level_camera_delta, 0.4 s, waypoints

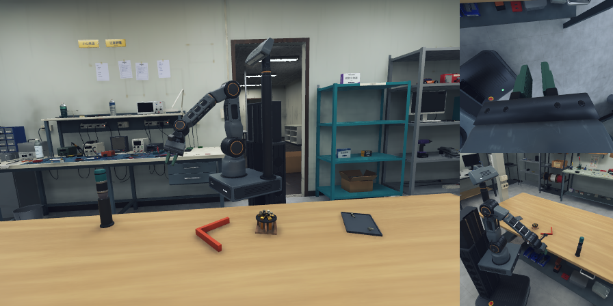R -302 198 1075, -28 86 -43, -94 -33 -7, 20. Base. Camera 369, -1 15 99, 100 4 0

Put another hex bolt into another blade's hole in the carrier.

R512500480500493500500 B530503609
